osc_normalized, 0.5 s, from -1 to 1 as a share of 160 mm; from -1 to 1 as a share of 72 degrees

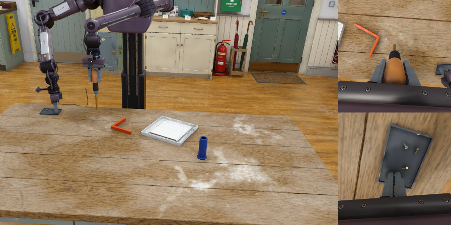R 300 -422 15, 0 0 -100, -91 -42 0, 2. L 455 -118 287, 0 0 -100, 0 -100 0, 35. Base. Camera 2054 354 862, -91 -4 -42, -6 100 4

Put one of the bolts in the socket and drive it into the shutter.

[0.103, 0.063, 0.309, 0.019, -0.056, 0.164, 1.00, -0.001, -0.001, -0.002, 0.000, 0.000, 0.000, 0.55, 0.000, 0.000, 0.000]
